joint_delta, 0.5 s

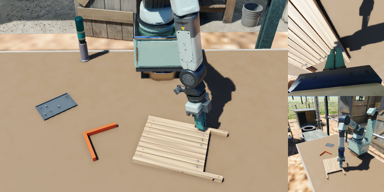R joints -7 52 11 119 -46 -3 3, 415 126 49, 14 22 -97, -82 57 0, 6. Camera 1209 -91 915, -74 0 -67, 1 100 0

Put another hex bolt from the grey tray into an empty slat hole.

R488512486495504487499494
